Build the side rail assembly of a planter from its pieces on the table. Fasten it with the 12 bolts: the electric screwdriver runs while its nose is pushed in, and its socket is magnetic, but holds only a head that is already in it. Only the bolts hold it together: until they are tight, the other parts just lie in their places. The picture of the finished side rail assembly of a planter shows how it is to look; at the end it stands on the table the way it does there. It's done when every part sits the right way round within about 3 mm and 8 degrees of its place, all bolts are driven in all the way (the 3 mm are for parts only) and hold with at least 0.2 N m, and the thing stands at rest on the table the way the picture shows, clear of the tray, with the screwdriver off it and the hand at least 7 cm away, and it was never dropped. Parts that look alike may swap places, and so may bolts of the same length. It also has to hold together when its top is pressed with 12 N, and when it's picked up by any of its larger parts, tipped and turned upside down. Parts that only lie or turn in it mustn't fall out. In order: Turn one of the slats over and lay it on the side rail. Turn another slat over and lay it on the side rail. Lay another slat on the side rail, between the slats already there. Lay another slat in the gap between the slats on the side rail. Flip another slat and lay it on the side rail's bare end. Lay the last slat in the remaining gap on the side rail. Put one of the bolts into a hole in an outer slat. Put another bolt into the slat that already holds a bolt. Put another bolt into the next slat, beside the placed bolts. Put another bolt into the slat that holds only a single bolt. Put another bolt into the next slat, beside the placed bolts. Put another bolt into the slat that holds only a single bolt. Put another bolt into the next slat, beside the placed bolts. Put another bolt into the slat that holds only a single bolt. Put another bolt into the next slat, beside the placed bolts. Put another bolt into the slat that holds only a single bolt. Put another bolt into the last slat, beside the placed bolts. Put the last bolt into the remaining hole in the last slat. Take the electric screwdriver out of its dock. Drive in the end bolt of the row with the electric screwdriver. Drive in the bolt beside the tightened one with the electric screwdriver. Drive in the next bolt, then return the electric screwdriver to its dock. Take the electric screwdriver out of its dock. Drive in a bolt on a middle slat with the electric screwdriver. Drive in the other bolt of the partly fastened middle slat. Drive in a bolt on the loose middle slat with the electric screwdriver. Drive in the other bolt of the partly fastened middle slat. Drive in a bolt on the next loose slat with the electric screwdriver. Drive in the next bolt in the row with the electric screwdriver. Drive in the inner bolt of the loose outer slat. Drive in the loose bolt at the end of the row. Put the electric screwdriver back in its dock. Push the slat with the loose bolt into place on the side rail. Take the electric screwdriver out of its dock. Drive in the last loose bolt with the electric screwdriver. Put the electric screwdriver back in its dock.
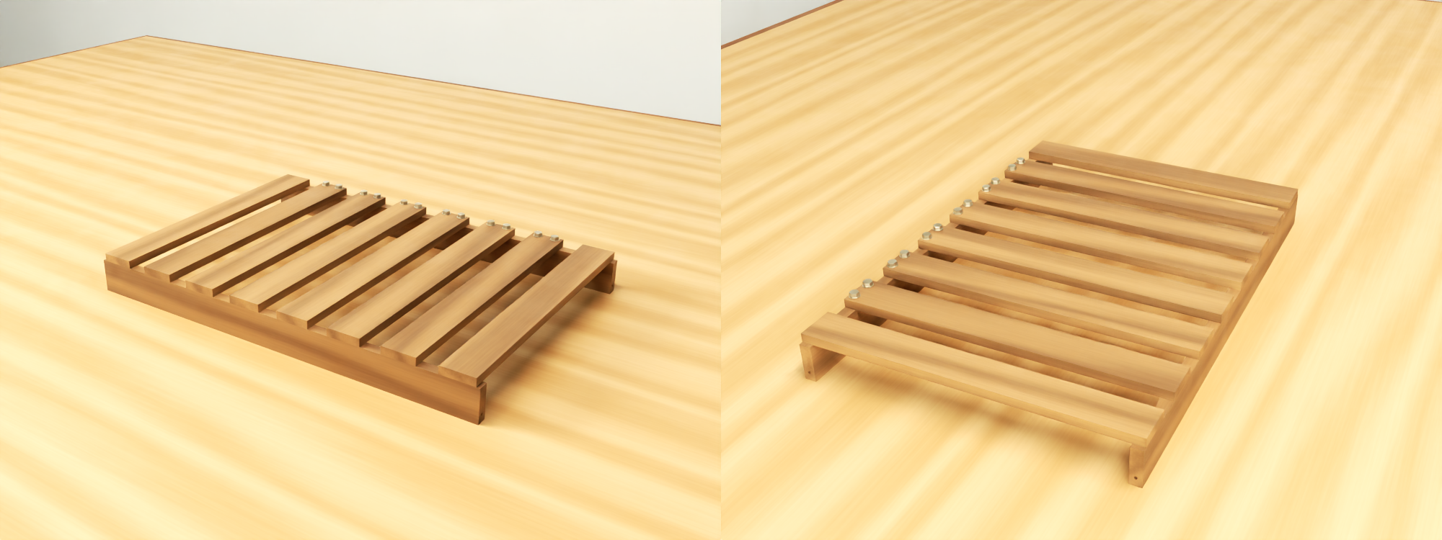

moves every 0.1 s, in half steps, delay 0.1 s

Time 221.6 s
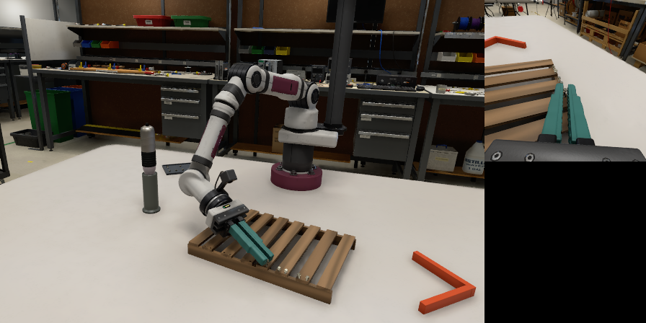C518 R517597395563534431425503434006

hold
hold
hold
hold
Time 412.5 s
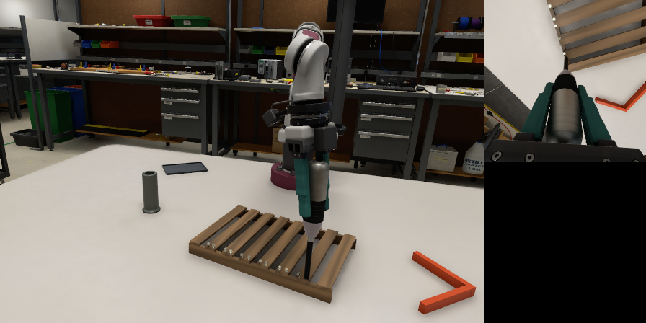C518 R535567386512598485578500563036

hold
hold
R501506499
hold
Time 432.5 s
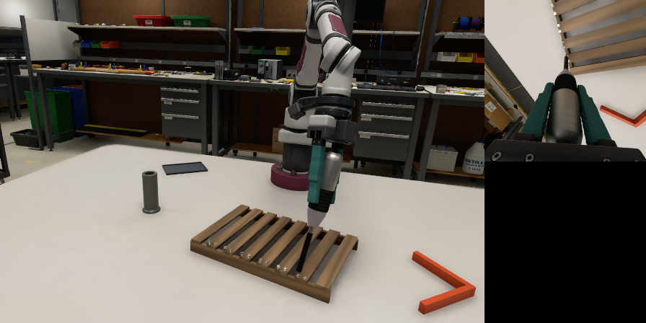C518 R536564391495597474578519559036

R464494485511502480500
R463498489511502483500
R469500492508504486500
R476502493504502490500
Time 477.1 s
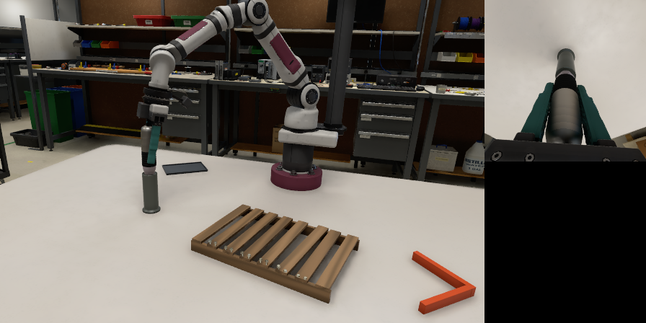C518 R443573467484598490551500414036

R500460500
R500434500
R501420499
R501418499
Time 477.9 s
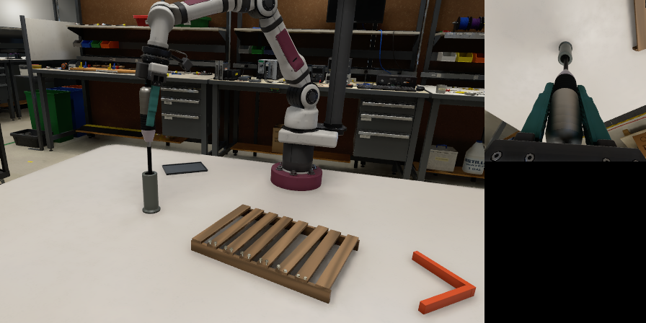C518 R445545465484598490554501416036

R540480458500474500500
R556492443500466497500
R567500434500460497500
R571504432501456499500
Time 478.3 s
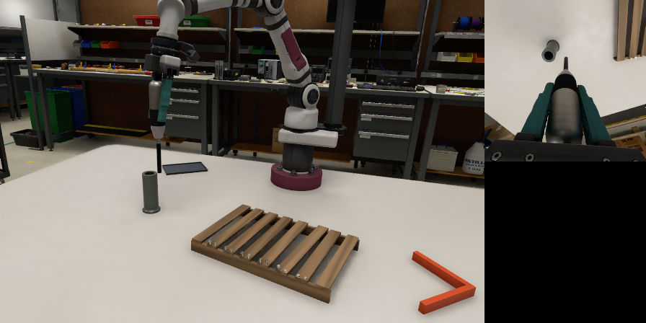C518 R456544454487598488571501430036

R574506430500456500500
R575508425499456499500
R577510424500456497500
R575510425500456497500
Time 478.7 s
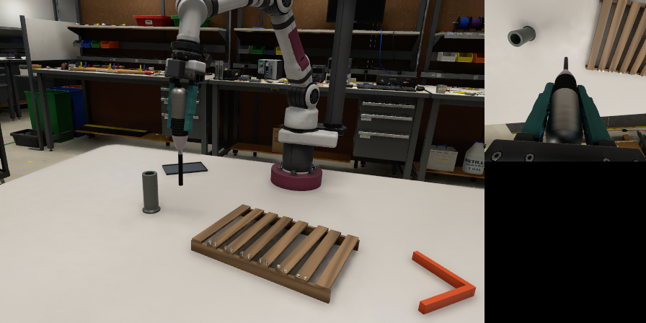C518 R472546438492599485591501457036

R574508427499456499500
R574508430499456499500
R574512430499458499500
R575514428499458499500
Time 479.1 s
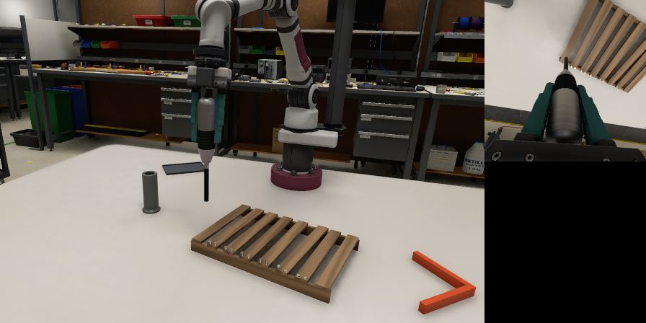C518 R491549420499599484600500493036

R575514428499456499500
R577514430499456499500
R577514430497456500500
R572514428497458500500
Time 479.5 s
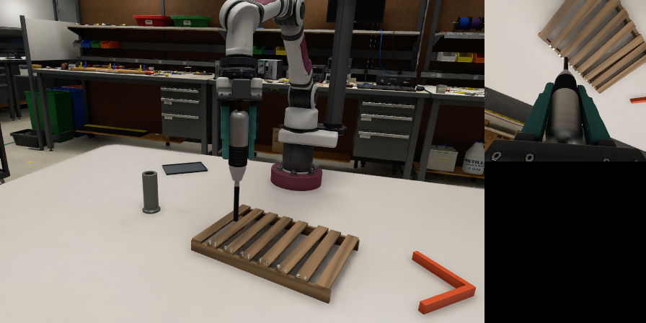C518 R506552407503599485597500523036

R565516433497460497500
R558518440497464497500
R549520450497470500500
R538522458497476500500
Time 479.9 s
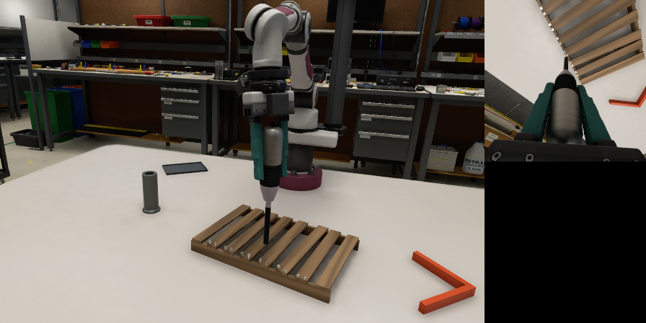C518 R520557393508599486587500550036

R528522468499482499500
R515520484
R506514497499498499500
R500506500
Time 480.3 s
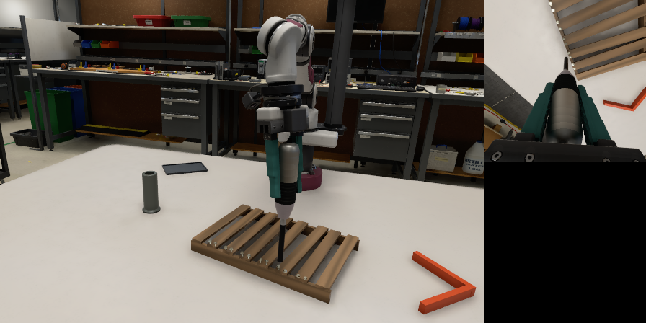C518 R523561390510598486583500555036

hold
hold
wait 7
R499492501
R494480506500502500500
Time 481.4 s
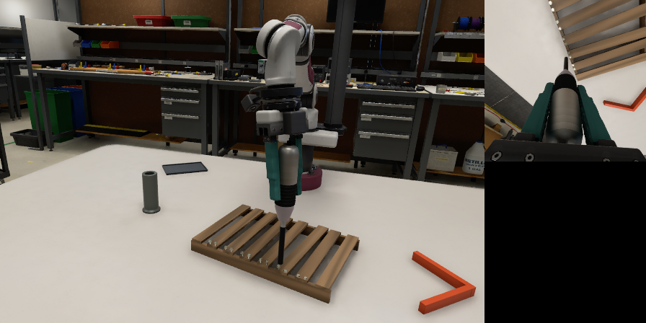C518 R523561390510598486584500555036

R485470519500508500500
R467466537500520500500
R450464552501530501500
R440466562501538501500
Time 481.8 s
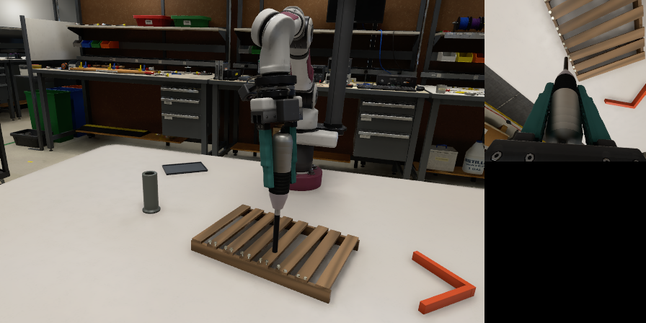C518 R517555396508598484589500546036

R432470568503542500500
R428474572503542500500
R425478572503542500500
R425482572503544500500
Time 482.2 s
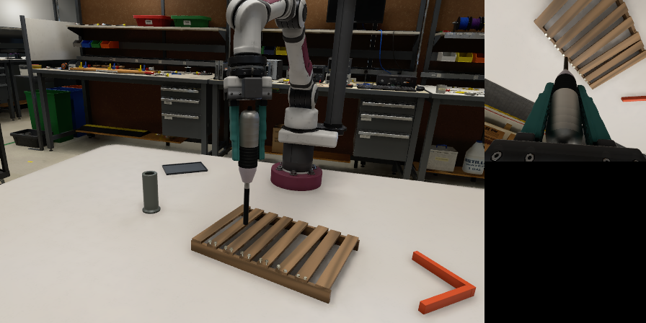C518 R502549410503598483599500516036

R426484573504544501500
R425482575503544503500
R425482575501544501500
R422484575503544500500
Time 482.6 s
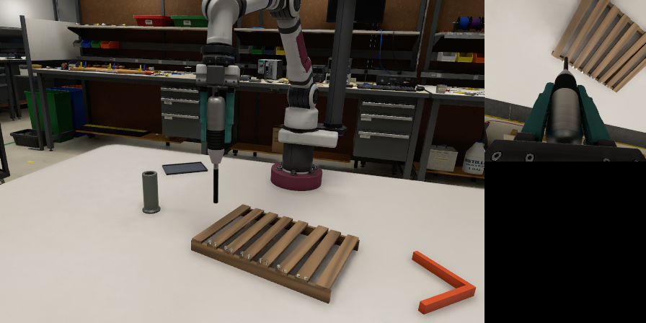C518 R486546426497599483599500483036

R422486572503544500500
R425488572501544501500
R423492573501544501500
R423494573501544501500
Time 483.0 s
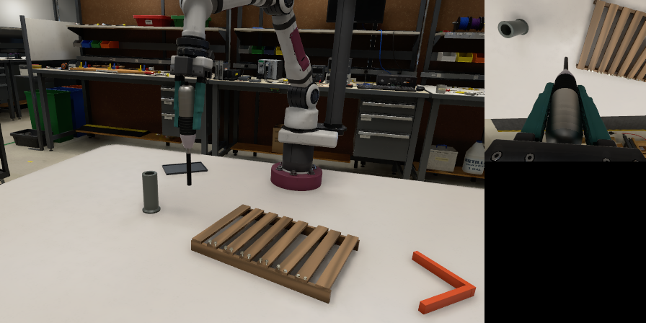C518 R469544442492599486587500452036

R426494573500544503500
R430496572500544503500
R435498567500542500500
R443504559500536500500
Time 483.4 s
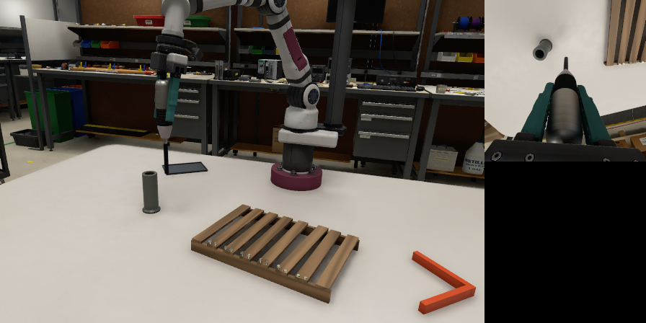C518 R452543460488599489564499423036

R455512549501530501500
R467520534501520501500
R478536520500512503500
R490558510
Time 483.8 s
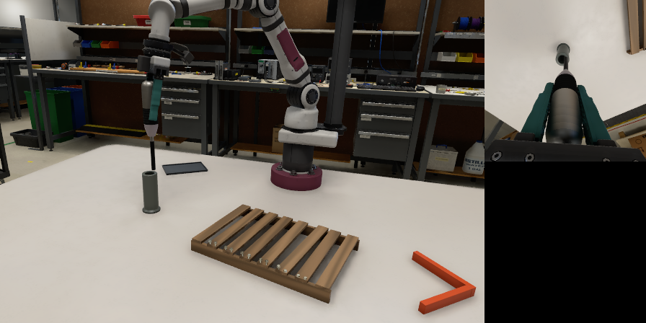C518 R444547467486599491552500414036

R499574504
R501578499
R501572499
R500558500
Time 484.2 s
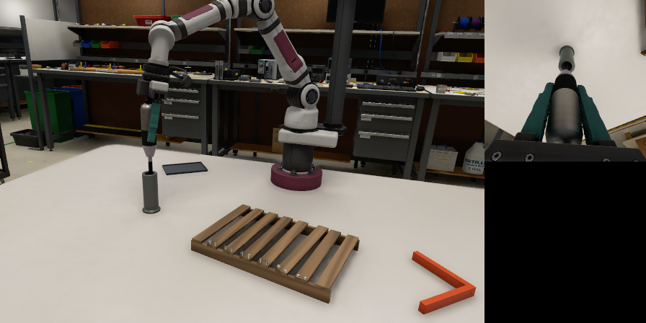C518 R444565468485598491550500414036

R497544500
R499530499
R500500500
hold
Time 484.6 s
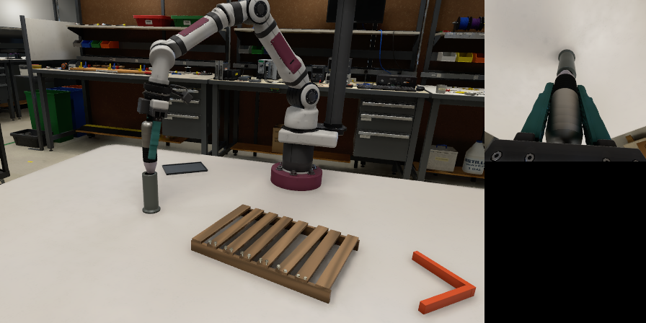C518 R444570468485598491550500414036

hold
hold
hold
R500498500
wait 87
R500488500
R500472500
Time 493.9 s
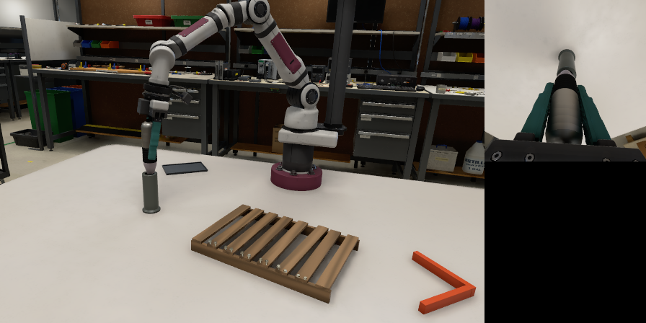C518 R444570468485598491550500414036

R500448500
R499426501
R497416500
R500420500
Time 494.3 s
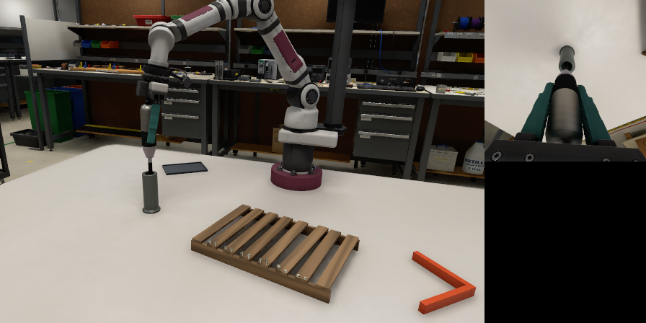C518 R443555468485598491550500414036

R503430497
R504444496500498500500
R517462483500488500500
R536480463501476499500
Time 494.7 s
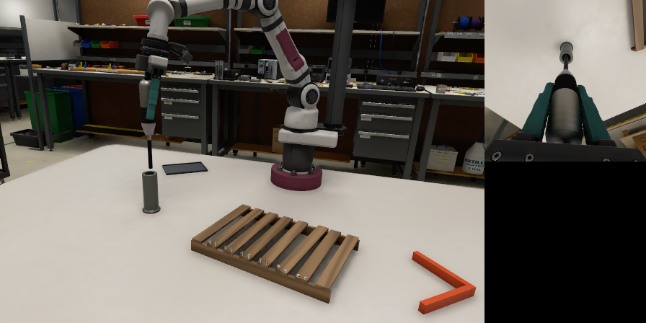C518 R446543465485598490556500417036

R553492445501466499500
R563500433501460499500
R570506425501456499500
R572510425500454497500
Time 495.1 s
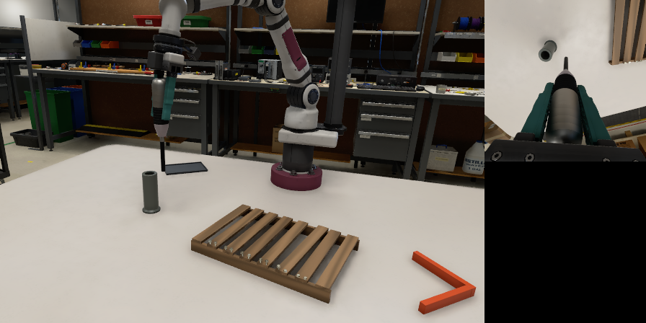C518 R461543450489599488579501438036

R577510427499454499500
R579510427499454499500
R577508427500452497500
R571510430500454497500
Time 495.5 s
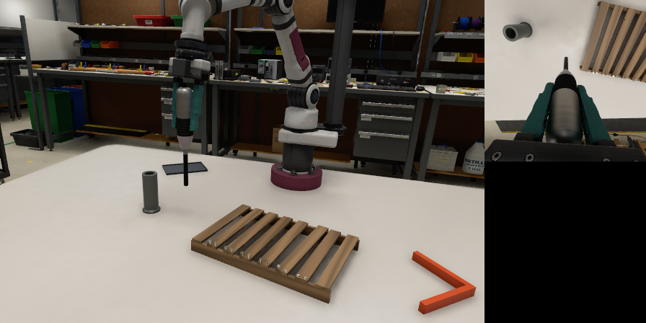C518 R475546436494599486594501466036

R572514428499454499500
R575516428499454499500
R577518430500454500500
R577520427499454499500
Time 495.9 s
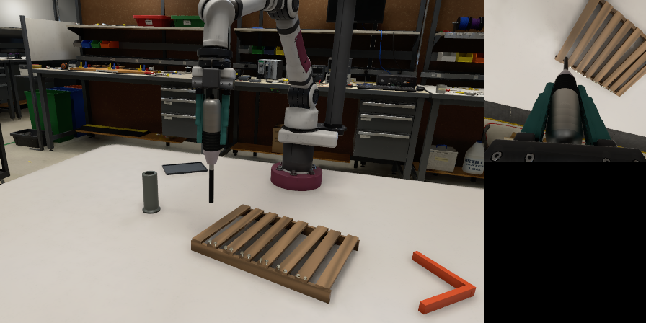C518 R492549420499599486600501500036

R574520424499454499500
R574522424499456499500
R570524428499458499500
R564526437496462499500
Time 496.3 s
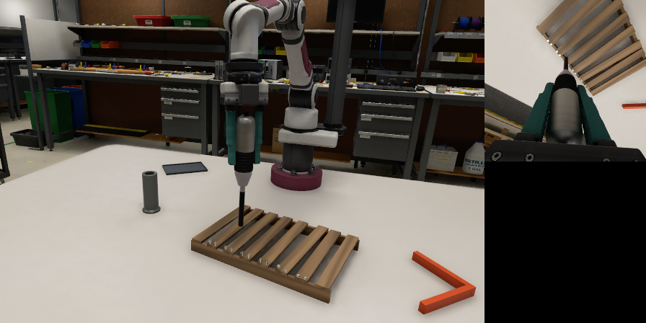C518 R508555404505599487594500534036

R553526448496468499500
R539526460499476499500
R524522473499486499500
R510518484497492500500
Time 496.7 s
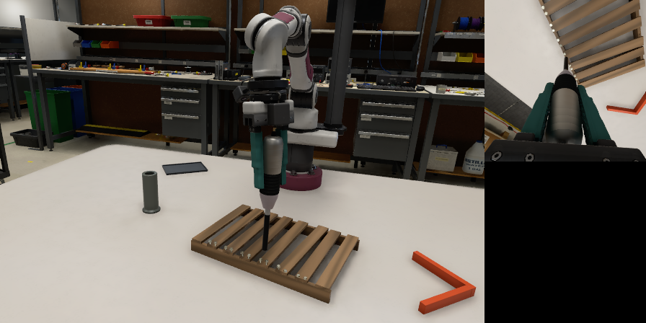C518 R517561395508599487586500550036

R501510493
R500504497
hold
hold
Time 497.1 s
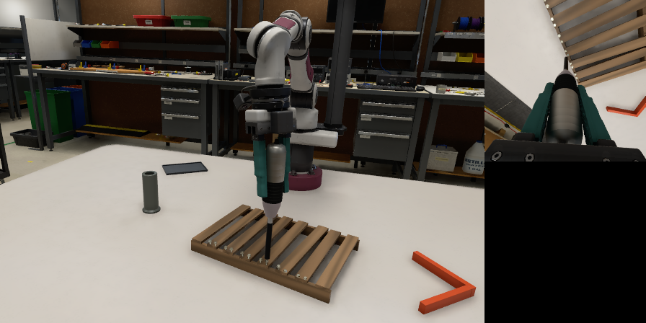C518 R518562394508599487586500552036

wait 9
R499500504
R497504509
R499506510
R499506507
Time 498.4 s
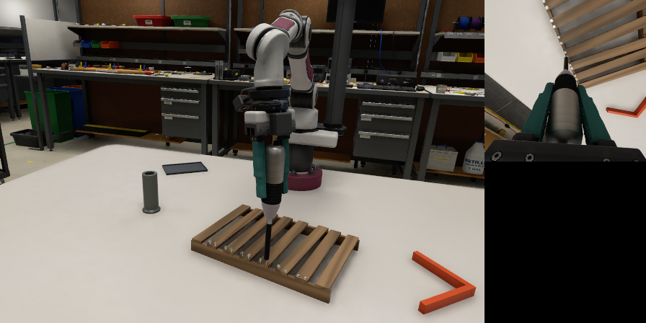C518 R518564396508599487586500552036

R500504503
R501504501
R501502501
R500502503
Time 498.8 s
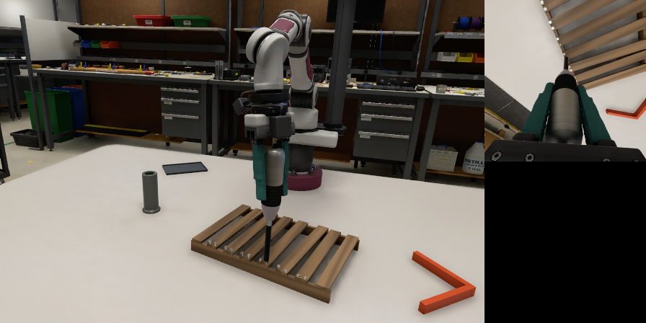C518 R518565396508599486586500552036

R499504501
R499502501
hold
hold
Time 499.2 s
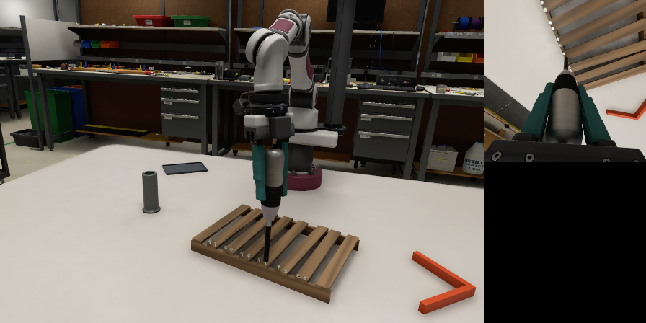C518 R517565396508599486586501552036

hold
hold
hold
hold
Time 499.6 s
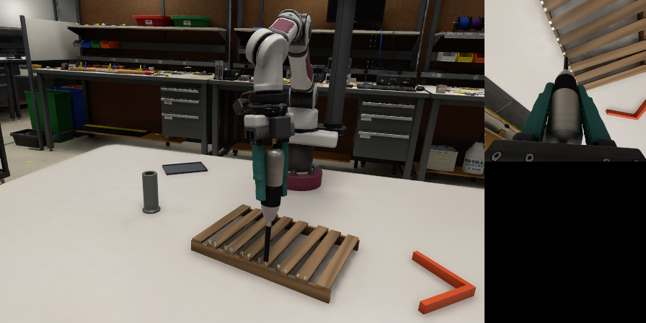C518 R517565396508599486586501552036

hold
hold
R501500499
R501502499
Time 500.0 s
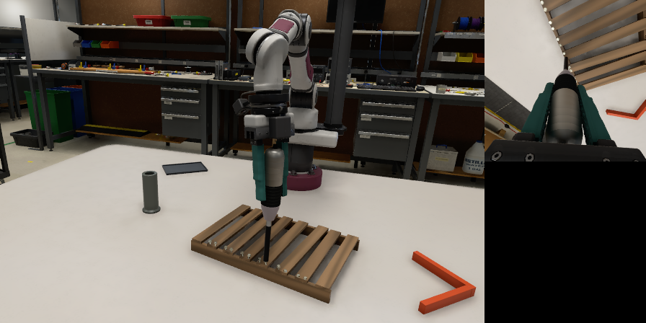C518 R517565396508599487586500552036

R501504499
R501506499
R500508500
R500508500
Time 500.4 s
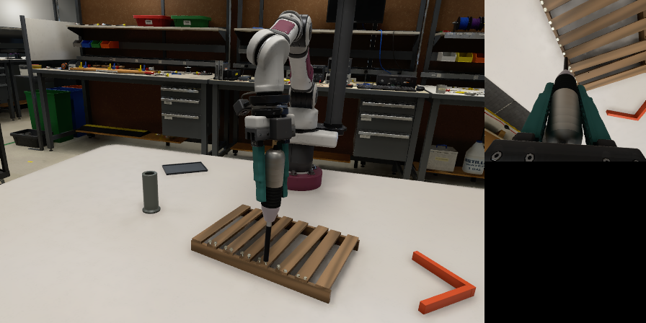C518 R518566396507599487586501552036

R499508499
hold
hold
hold
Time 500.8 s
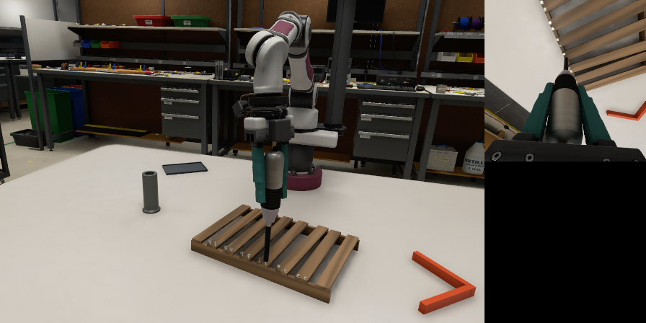C518 R517566396508599487586500552036

R500506500500500500500
hold
R500504500
hold
hold
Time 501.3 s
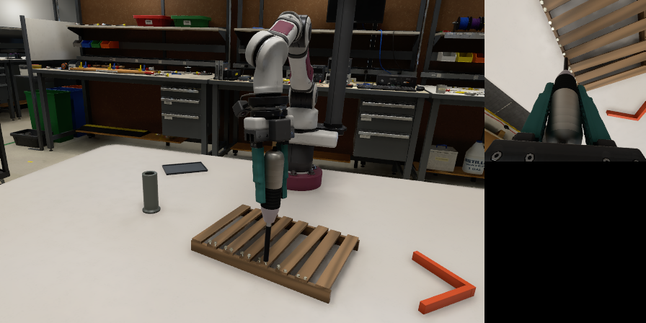C518 R517566396508599487586500552036

hold
hold
hold
hold
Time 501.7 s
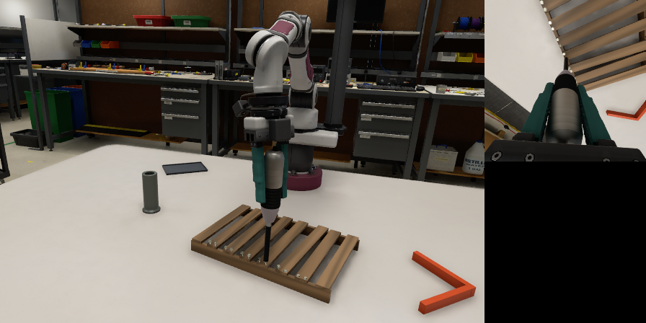C518 R517566396508599487586500552036

hold
R499504501
hold
hold
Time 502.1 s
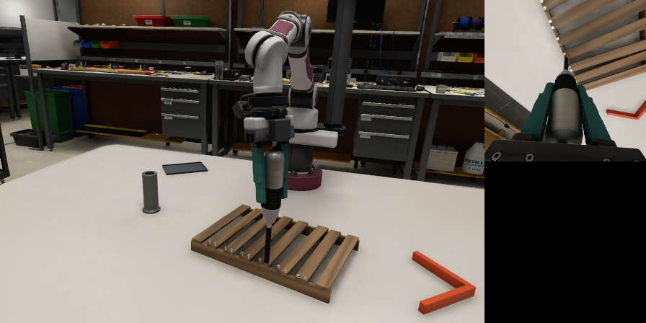C518 R518566396508599486586500552036

hold
hold
hold
hold
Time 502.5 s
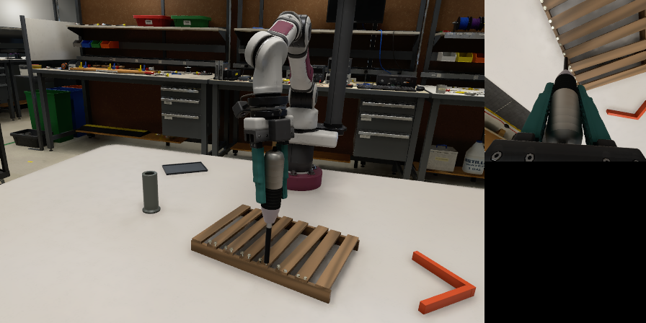C518 R517566396508599486586500552036

hold
hold
hold
hold
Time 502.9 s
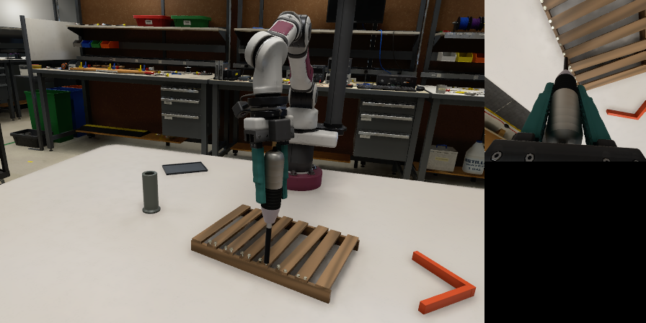C518 R517566396508599486586500552036

hold
hold
hold
hold
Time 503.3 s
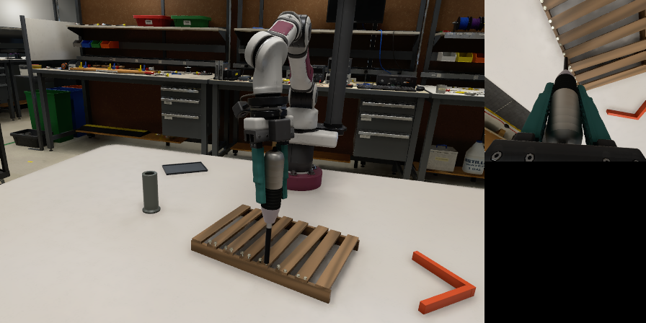C518 R517566396508599486586500552036

hold
hold
hold
R499506501
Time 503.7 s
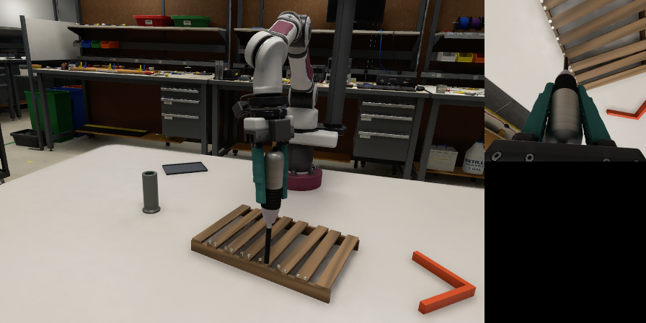C518 R517566396508599486586500552036

R499510501
hold
hold
hold
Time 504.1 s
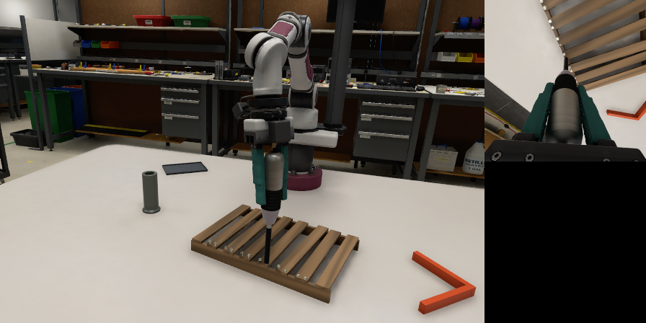C518 R517567396508599486586500552036

hold
hold
hold
hold
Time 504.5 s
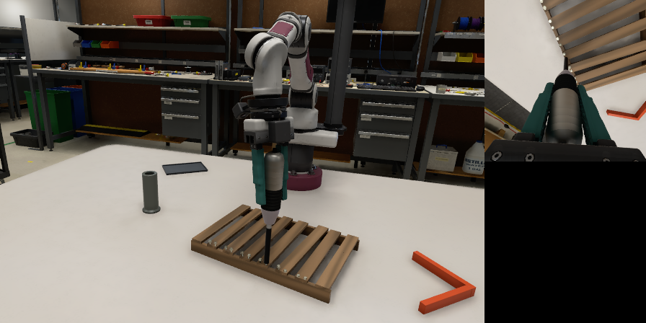C518 R517567396508599486586500552036

hold
hold
R500506503
hold
